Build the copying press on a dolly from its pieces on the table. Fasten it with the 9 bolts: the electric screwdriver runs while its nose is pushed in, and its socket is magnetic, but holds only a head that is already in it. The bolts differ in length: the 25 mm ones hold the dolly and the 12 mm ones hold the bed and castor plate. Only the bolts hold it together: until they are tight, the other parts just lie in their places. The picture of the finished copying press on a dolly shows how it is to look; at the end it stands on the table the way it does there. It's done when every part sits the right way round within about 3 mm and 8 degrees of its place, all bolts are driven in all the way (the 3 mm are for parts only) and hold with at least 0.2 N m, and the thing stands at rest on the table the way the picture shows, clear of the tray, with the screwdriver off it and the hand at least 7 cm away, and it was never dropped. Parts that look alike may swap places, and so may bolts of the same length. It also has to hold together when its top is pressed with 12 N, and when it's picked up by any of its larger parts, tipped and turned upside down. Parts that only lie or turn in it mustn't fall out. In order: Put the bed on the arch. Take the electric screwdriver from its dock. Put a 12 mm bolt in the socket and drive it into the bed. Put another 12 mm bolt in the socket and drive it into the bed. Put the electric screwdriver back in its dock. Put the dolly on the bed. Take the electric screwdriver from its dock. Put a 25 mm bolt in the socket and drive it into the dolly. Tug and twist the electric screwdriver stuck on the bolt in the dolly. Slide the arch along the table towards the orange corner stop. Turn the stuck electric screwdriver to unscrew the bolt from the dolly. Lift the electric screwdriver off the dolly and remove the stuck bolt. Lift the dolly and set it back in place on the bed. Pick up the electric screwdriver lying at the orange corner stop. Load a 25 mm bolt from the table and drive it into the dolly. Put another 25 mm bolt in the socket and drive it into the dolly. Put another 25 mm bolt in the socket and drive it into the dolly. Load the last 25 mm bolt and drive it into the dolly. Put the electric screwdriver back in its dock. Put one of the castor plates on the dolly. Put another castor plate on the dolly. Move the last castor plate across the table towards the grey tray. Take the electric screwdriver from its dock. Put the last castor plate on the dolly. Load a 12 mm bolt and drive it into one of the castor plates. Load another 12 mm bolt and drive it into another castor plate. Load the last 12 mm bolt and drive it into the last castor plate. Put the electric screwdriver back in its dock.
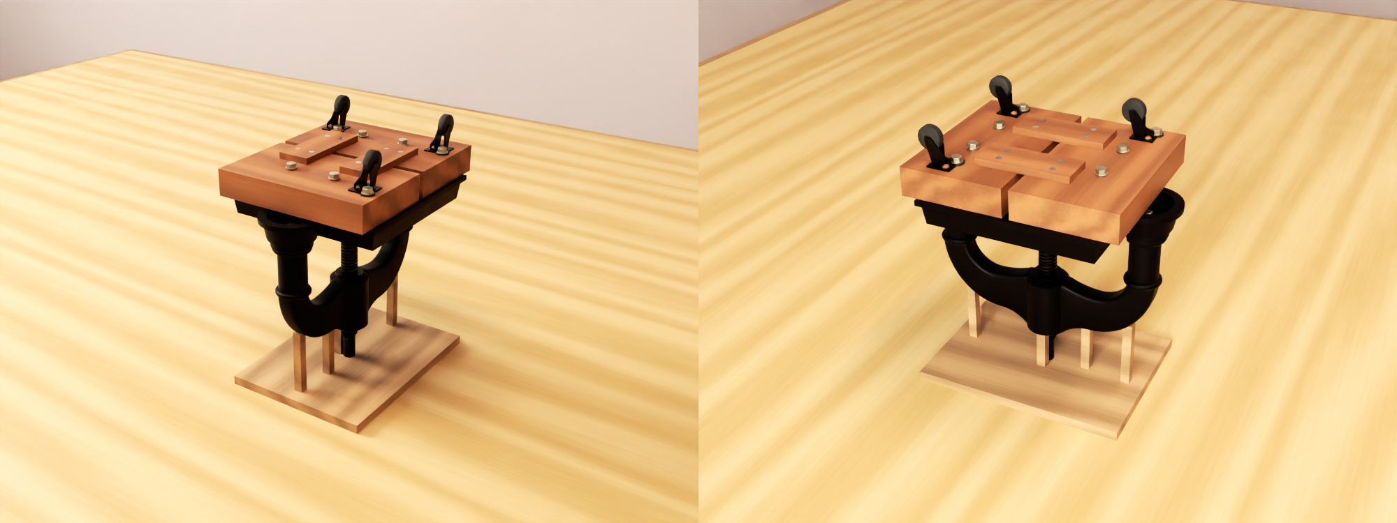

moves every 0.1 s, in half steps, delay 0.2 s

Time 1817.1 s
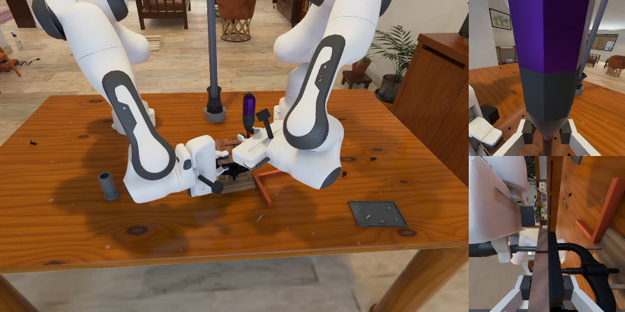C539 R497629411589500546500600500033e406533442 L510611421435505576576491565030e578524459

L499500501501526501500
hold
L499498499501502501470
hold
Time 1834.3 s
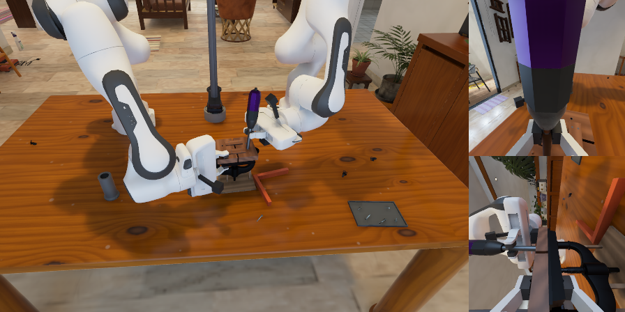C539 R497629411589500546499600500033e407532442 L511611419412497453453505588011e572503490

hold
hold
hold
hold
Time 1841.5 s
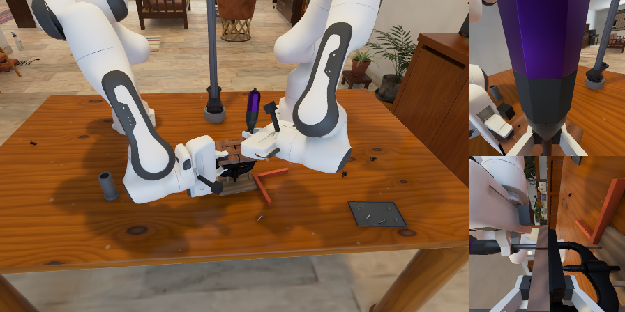C539 R497629410589500546500600500034e406533442 L511611422420511559559511580010e579517467

hold
hold
hold
hold
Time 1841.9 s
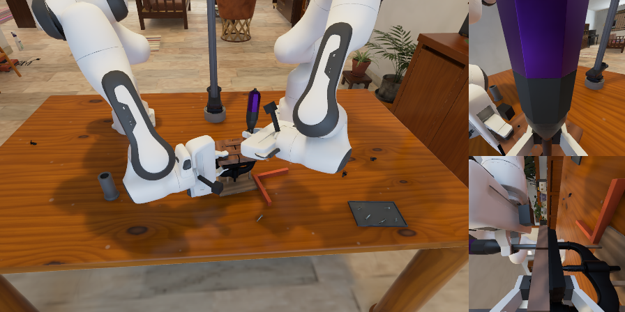C539 R497629410589500546500600500034e406533442 L511611422420511559559511580010e579517467

hold
hold
hold
hold
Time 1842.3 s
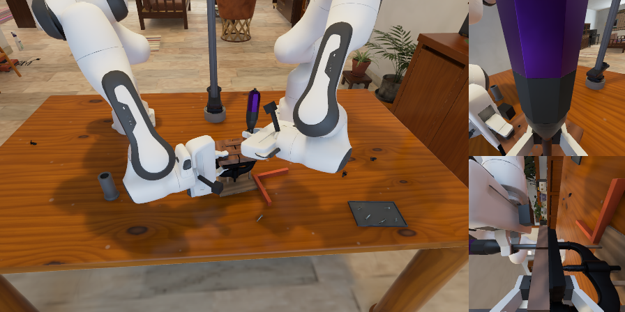C539 R497629410589500546500600500034e406533442 L511611422419511558559512580010e579517467

hold
hold
hold
hold
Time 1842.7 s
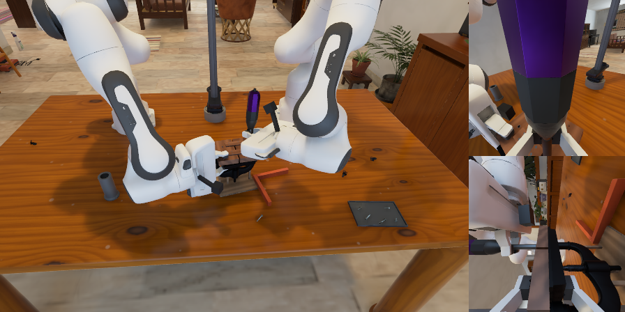C539 R497629410589500546500600500034e406533442 L511611422419511558559511580010e579517467

hold
hold
hold
hold
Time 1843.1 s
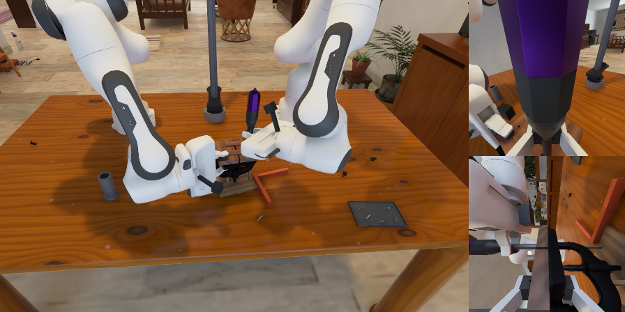C539 R497629410589500546500600500034e406533442 L511611422420511559560511580010e579517467

hold
hold
hold
hold
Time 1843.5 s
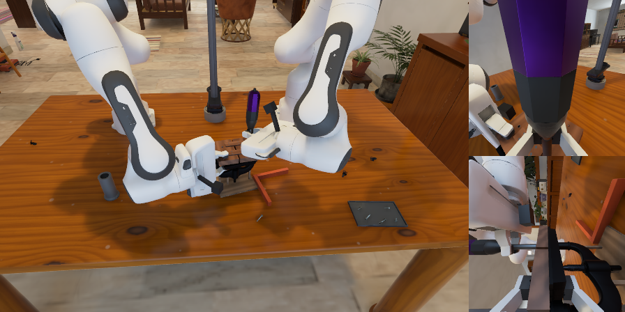C539 R497629410589500546500600500034e406533442 L511611422420511559560511579010e579517467

hold
hold
hold
hold
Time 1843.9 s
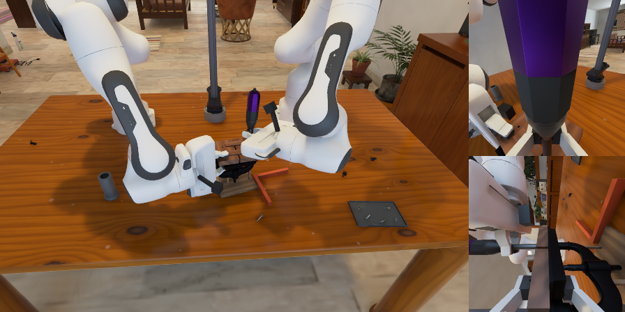C539 R497629410589500546500600500034e406533442 L511611422419511558559512580010e579517467

hold
hold
hold
hold
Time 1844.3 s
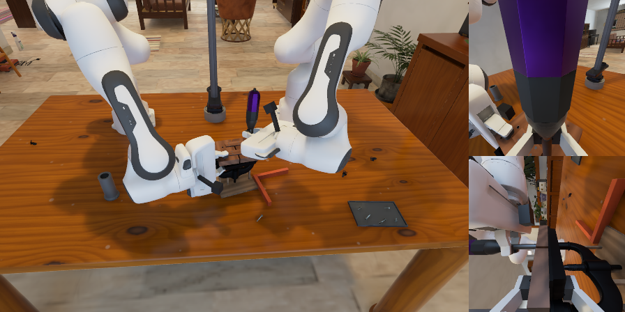C539 R497629410589500546500600500034e406533442 L511611422420511559560511580010e579517467

hold
hold
hold
hold
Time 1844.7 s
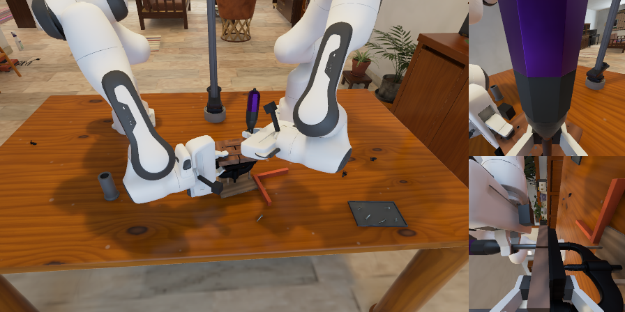C539 R497629410589500546500600500034e406533442 L511611422420511558559511580010e579517467

hold
hold
hold
hold
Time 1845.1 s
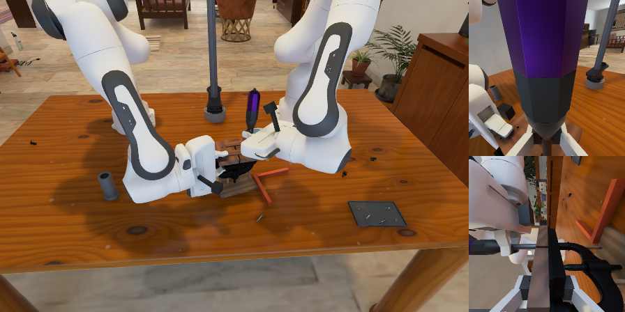C539 R497629410589500546499600500034e406533442 L511611421420511559559511580010e579517467

hold
hold
hold
hold
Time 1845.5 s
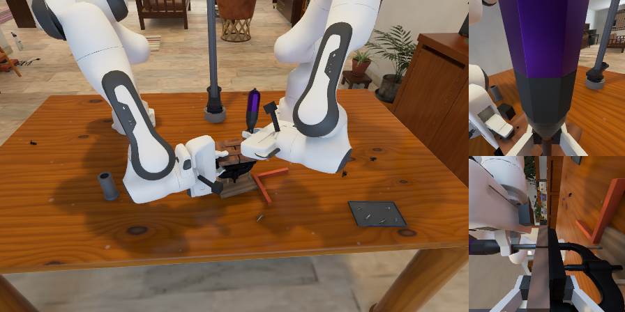C539 R497629410589500546500600500034e406533442 L511611422420511559560511579010e579517467

hold
hold
hold
hold
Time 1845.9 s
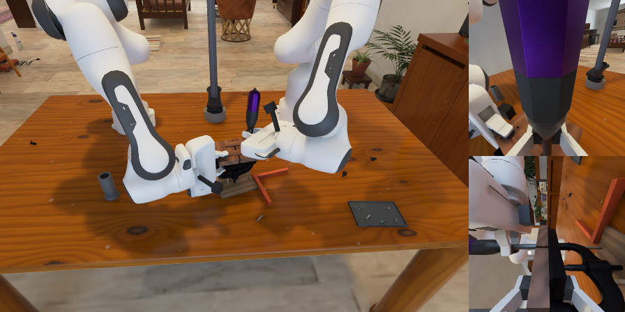C539 R497629410589500546500600500034e406533442 L511611422420511558559512580010e579517467

hold
hold
hold
hold
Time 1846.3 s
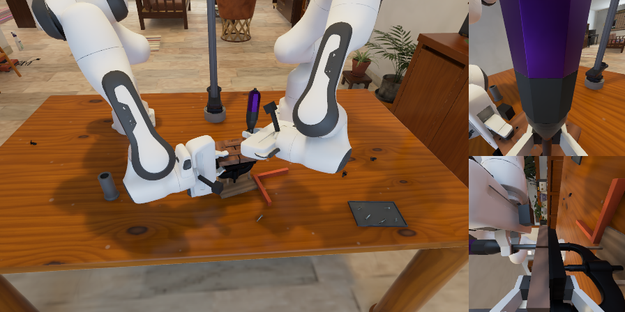C539 R497629410589500546500600500034e406533442 L511611421420511559559512580010e579517467

hold
hold
hold
hold
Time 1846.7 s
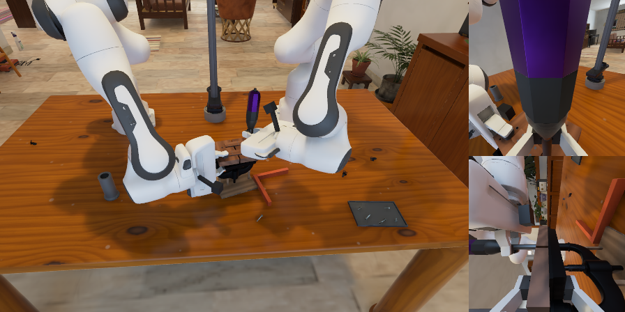C539 R497629410589500546500600500034e406533442 L511611422420510559560511579010e579517467

hold
hold
hold
hold
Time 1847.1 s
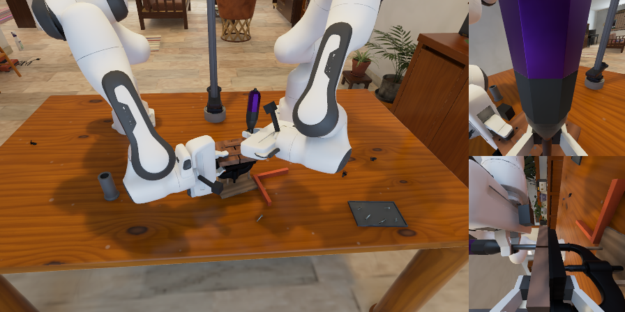C539 R497629410589500546500600500034e406533442 L511611422420511559560511579010e579517467

hold
hold
hold
hold
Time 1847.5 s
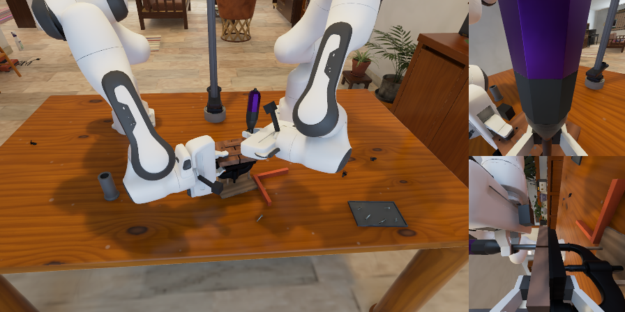C539 R497629410589500546500600500034e406533442 L511611422420511559560512579010e579517467

hold
hold
hold
hold
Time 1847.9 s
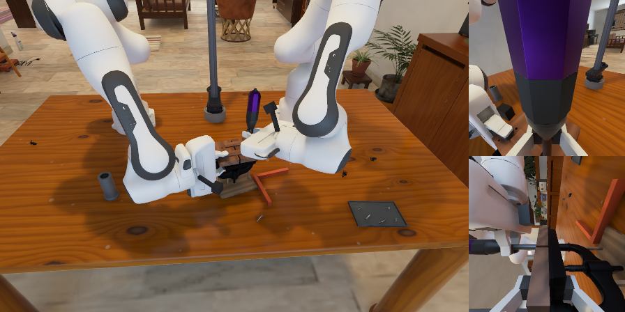C539 R497629410589500546500600500034e406533442 L511611421419510558559512580010e579517467

hold
hold
hold
hold
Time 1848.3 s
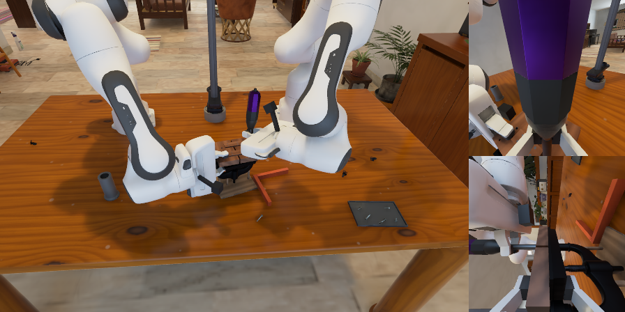C539 R497629410589500547500600500034e406533442 L511611421419511558559512580010e579517467

hold
hold
hold
hold
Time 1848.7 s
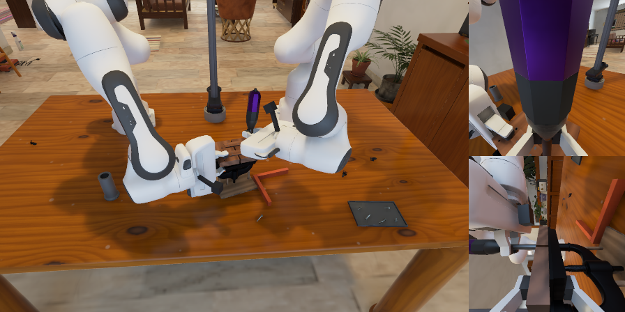C539 R497629410589500546500600500034e406533442 L511611421420511558559512580010e579517467

hold
hold
hold
hold
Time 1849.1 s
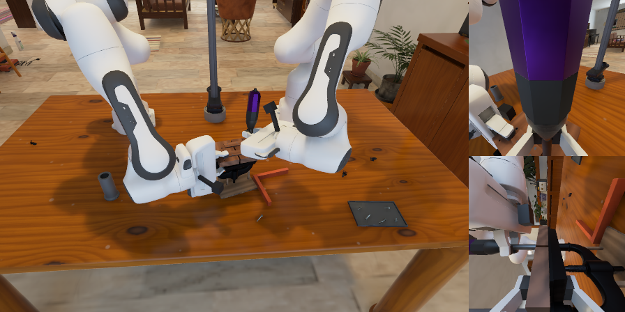C539 R497629410588500547500600500034e406533442 L511611421419511558559512580010e579517467

hold
hold
hold
hold
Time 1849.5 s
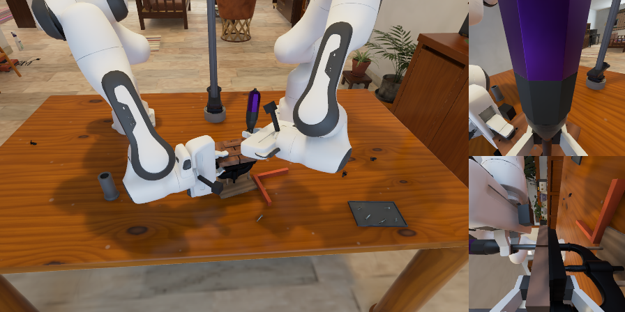C539 R497629410589500546500600500034e406533442 L511611421420511559560512579010e579517467

hold
hold
hold
hold
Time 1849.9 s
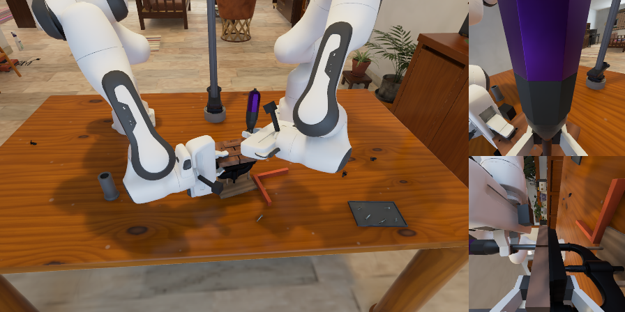C539 R497629410589500547500600500034e406533442 L511611421419511558559512580010e579517467

hold
hold
hold
hold
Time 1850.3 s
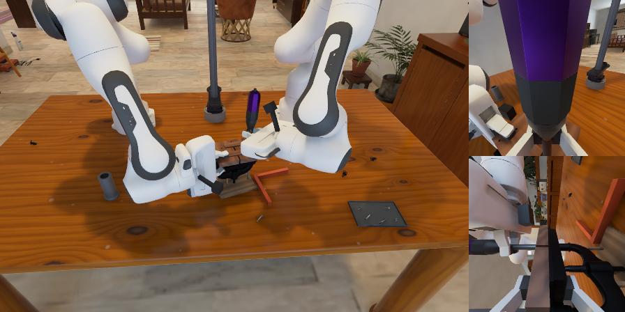C539 R497629410589500546500600500034e406533442 L511611421419511558559512580010e579517467

hold
hold
hold
hold
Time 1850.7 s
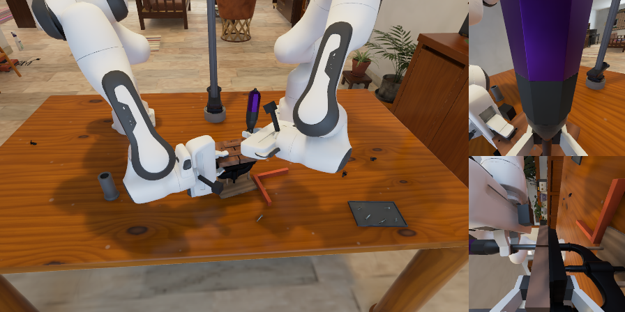C539 R497629410589500546500600500034e406533442 L511611421419511558559512580010e579517467

hold
hold
hold
hold
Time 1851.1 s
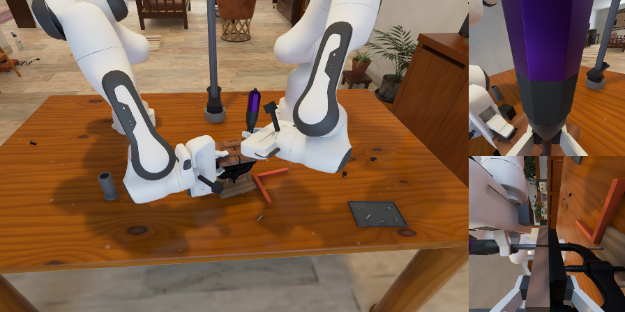C539 R497629410589500547500600500034e406533442 L511611421420511559560512579010e579517467

hold
hold
hold
hold
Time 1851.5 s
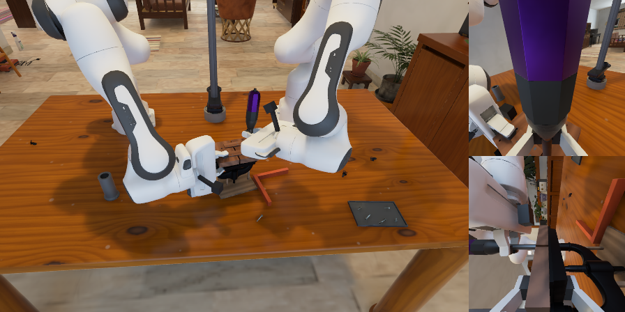C539 R497629410589500546500600500034e406533442 L511611421419511558559512580010e579517467

hold
hold
hold
hold
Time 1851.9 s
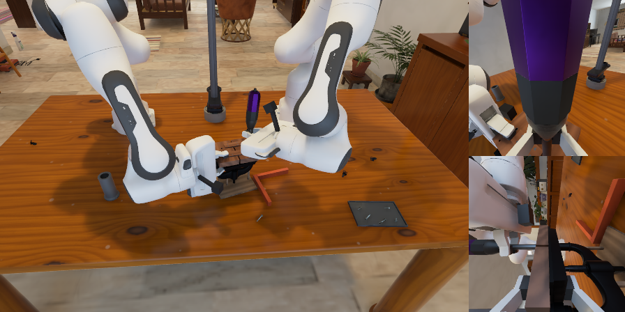C539 R497629410589500546500600500034e406533442 L511611421419511558559512580010e579517467

hold
hold
hold
hold
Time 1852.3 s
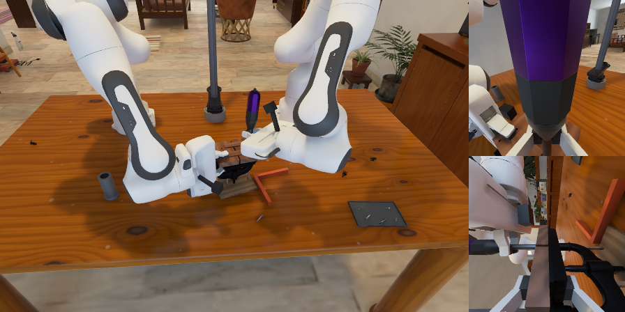C539 R497629410589500546500600500034e406533442 L510611421419511558559512580010e579517467

hold
hold
hold
hold
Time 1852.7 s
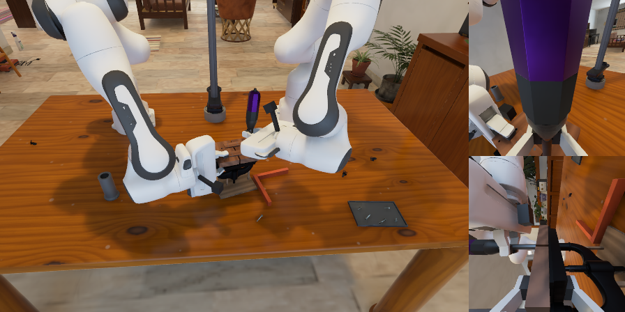C539 R497629410589500546500600500034e406533442 L510611421419511558559512580010e579517467

hold
hold
hold
hold
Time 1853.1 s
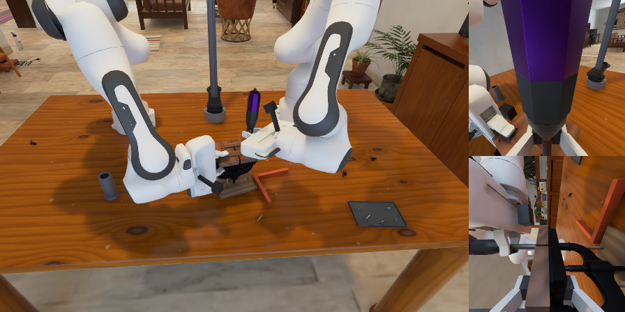C539 R497629410589500546500600500034e406533442 L511611421419511558559512580010e579517467

hold
hold
hold
hold
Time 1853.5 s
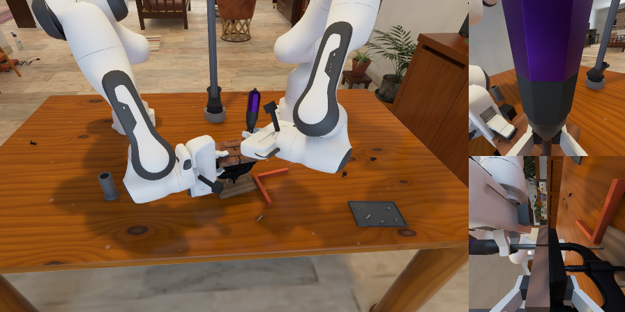C539 R497629410589500547500600500034e406533442 L510611421419511558559512580010e579517467

hold
hold
hold
hold
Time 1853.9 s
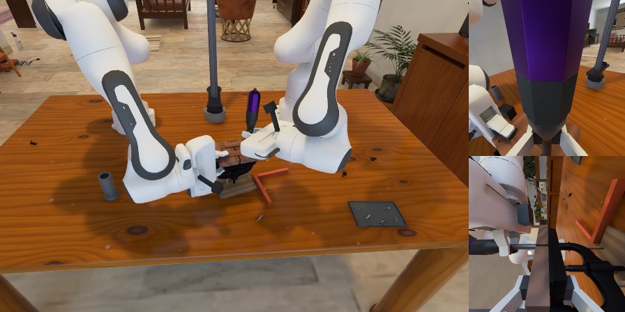C539 R497629410589500546500600500034e406533442 L510611421419511558559512580010e579517467

hold
hold
hold
hold
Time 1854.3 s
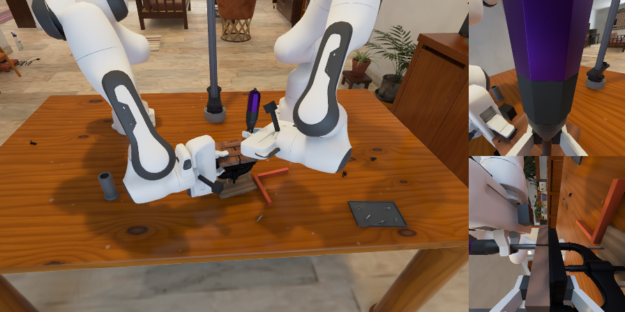C539 R497629410589500546500600500034e406533442 L511611421420511558559512580010e579517467

hold
hold
hold
hold
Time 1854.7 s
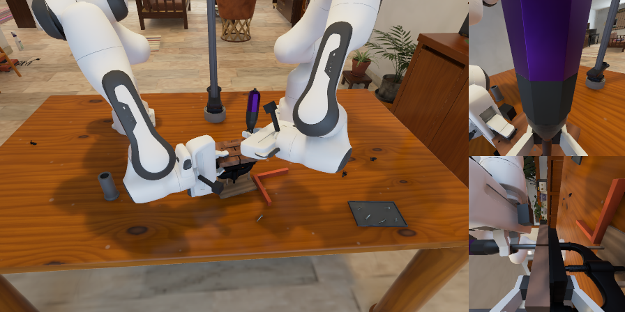C539 R497629410589500547500600500034e406533442 L510611421419511558559512580010e579517467

hold
hold
hold
hold
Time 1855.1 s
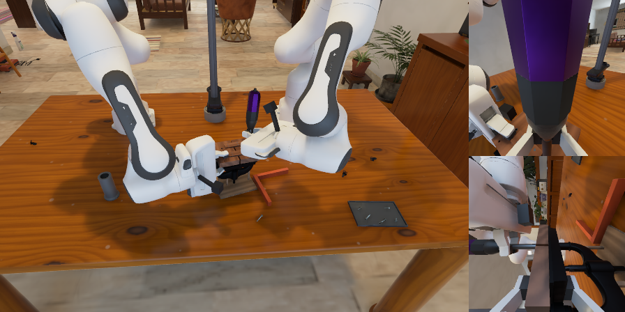C539 R497629410589500546500600500034e406533442 L510611421419511558559512580010e579517467

hold
hold
hold
hold
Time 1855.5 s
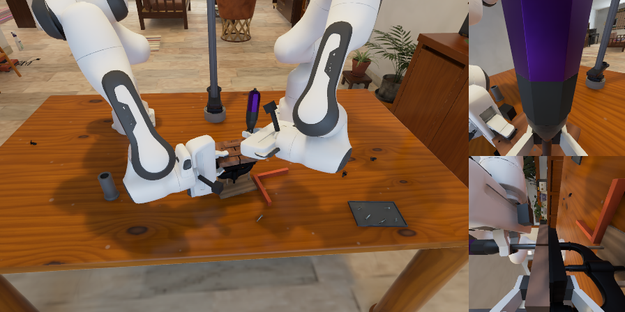C539 R497629410589500546500600500034e406533442 L510611421419511558559513580010e579517467

hold
hold
hold
hold
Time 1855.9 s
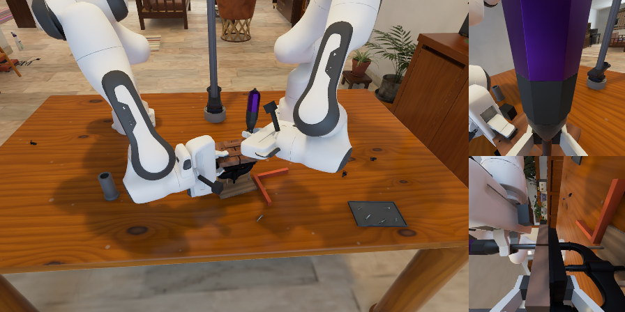C539 R497629410589500546500600500034e406533442 L511611421420511559559512579010e579517467

hold
hold
hold
hold
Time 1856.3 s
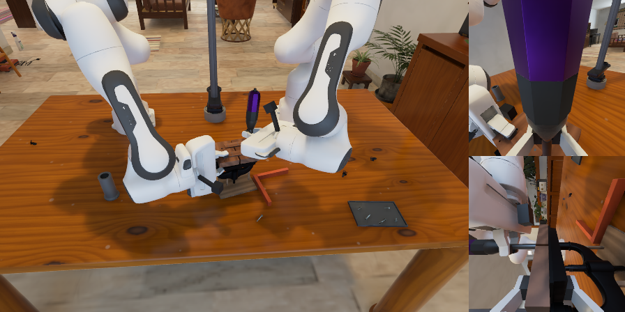C539 R497629410589500547500600500034e406533442 L510611421419511558559512580010e579517467

hold
hold
hold
hold
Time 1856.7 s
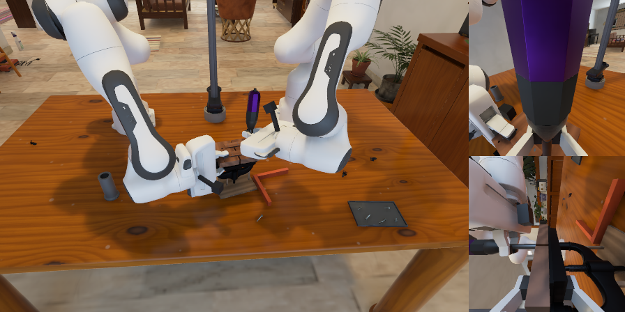C539 R497629410589500547500600500034e406533442 L511611421420511559560512579010e579517467

hold
hold
hold
hold
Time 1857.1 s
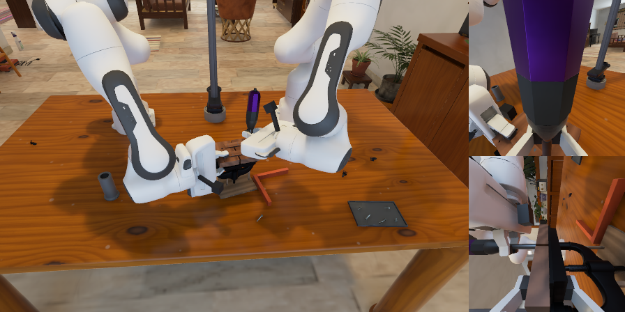C539 R497629410589500547500600500034e406533442 L511611421419511558559512580010e579517467

hold
hold
hold
R500500500500500500510
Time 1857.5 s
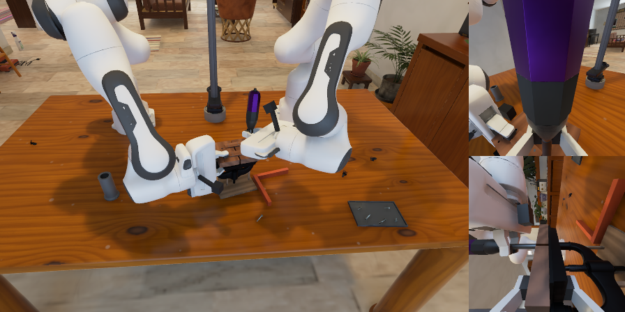C539 R497629410589500546500600500034e406533442 L510611421420511558559512580010e579517467

hold
hold
hold
R501500501
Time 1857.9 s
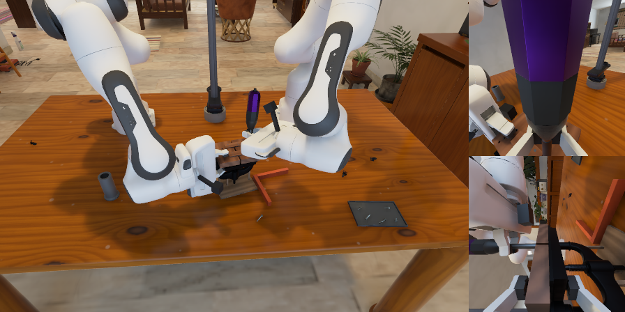C539 R497629410589500546500600500044e406533442 L511611421419511558559513580010e579517467

hold
hold
hold
R501500499500498500500
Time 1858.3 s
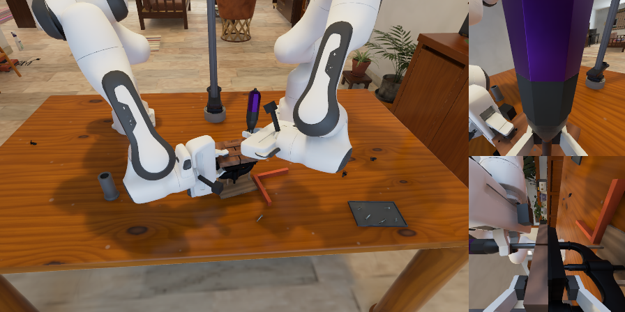C539 R497629410589500546500600500044e406533442 L511611421420511559560512579010e579517467

R503500491500492500500
R504500484500486500500
R506500480500484500500
R507500484500486500500
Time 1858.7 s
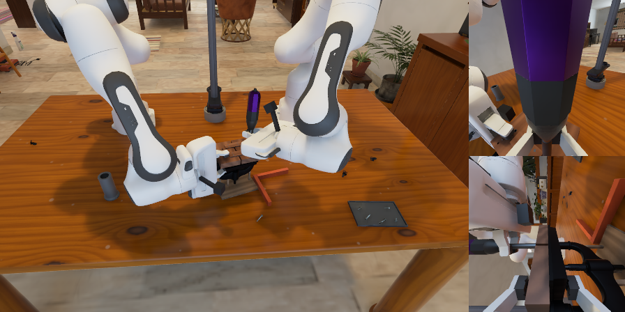C539 R498629409586500551500600500044e407535440 L511611421420511558559512580010e579517467

R504500493500492500500
hold
hold
R499500499500500500460
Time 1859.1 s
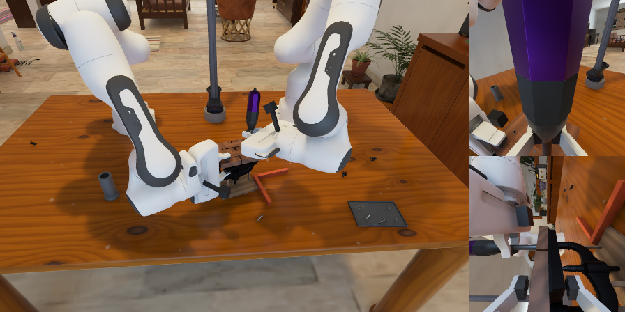C539 R498629407582500557500600500044e408538439 L511611421419511558559512580010e579517467

R500500497500500500460
R501500499500500500460
hold
R500502503500500500466
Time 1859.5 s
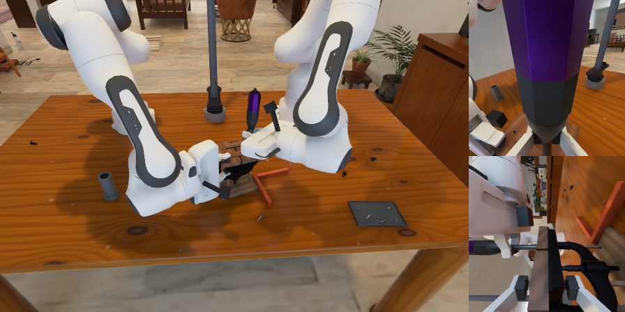C539 R499629406582500557500600500034e408538438 L511611421420511559560512579010e579517467

hold
hold
R501500501
hold
